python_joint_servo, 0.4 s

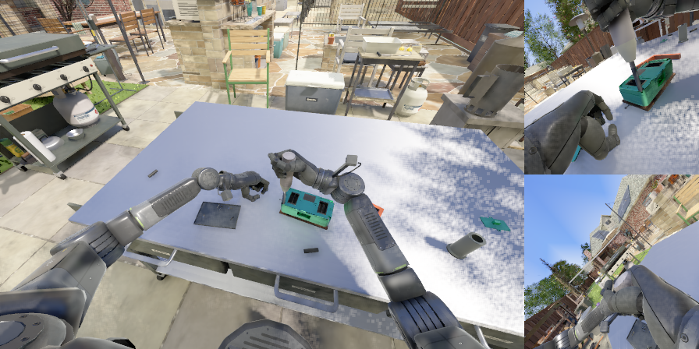R joints 38 9 -33 83 112 -50 10, 474 103 245, -50 87 6, 86 48 17, 0, tips 37 64 102, 19 35 72, 5 33 72, -9 28 69, -21 27 68. L joints 40 42 -47 88 87 -38 -23, 538 136 33, 7 -41 -91, -72 61 -33, 1, tips 18 -35 106, 19 -59 108, 6 -43 74, -10 -40 66, -22 -39 59. Torso joints 266. Base. Head 14 42. Camera 106 21 597, 68 17 -71, 23 -97 -1
right.servo_j([0.671, 0.158, -0.568, 1.445, 1.952, -0.872, 0.181])
right.gripper.move(0.000)
right.move_thumb(0.037, 0.064, 0.102)
right.move_index(0.019, 0.035, 0.072)
right.move_middle(0.005, 0.033, 0.072)
right.move_ring(-0.009, 0.028, 0.069)
right.move_little(-0.021, 0.027, 0.068)
left.servo_j([0.699, 0.733, -0.817, 1.532, 1.513, -0.666, -0.398])
left.gripper.move(0.001)
left.move_thumb(0.018, -0.035, 0.106)
left.move_index(0.019, -0.059, 0.108)
left.move_middle(0.006, -0.043, 0.074)
left.move_ring(-0.010, -0.040, 0.066)
left.move_little(-0.022, -0.039, 0.059)
torso.move(0.266)
base.move(0.000, 0.000, 0.000)
head.move(0.236, 0.729)

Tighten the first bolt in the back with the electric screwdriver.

right.servo_j([0.673, 0.159, -0.572, 1.446, 1.946, -0.869, 0.184])
right.move_thumb(0.034, 0.074, 0.097)
right.move_index(0.021, 0.044, 0.051)
right.move_middle(0.005, 0.043, 0.056)
right.move_ring(-0.011, 0.040, 0.051)
right.move_little(-0.022, 0.040, 0.046)
left.move_middle(0.006, -0.044, 0.075)
left.move_little(-0.021, -0.039, 0.060)
